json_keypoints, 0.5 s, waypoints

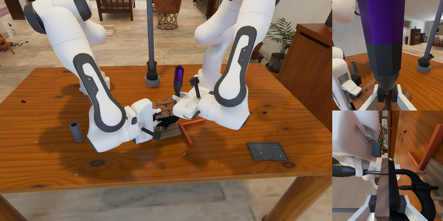R 491 20 133, -51 86 0, 0 0 -100, 34. L 452 102 206, -60 -80 3, -80 60 -3, 11. Camera 1118 3 669, -78 6 -63, 7 100 1
{"right": {"points": [552.9, -83.2, 133.0, 491.3, 19.8, 159.6, 491.5, 19.8, 105.9]}, "left": {"points": [523.7, 198.4, 203.1, 439.6, 111.5, 206.0, 464.3, 93.1, 206.8]}}

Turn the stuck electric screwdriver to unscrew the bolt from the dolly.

{"right": {"points": [552.5, -83.9, 133.5, 490.6, 19.0, 142.9, 490.6, 18.9, 122.9]}, "left": {"points": [485.0, 219.0, 205.0, 440.5, 107.1, 207.3, 459.9, 101.3, 208.3]}}
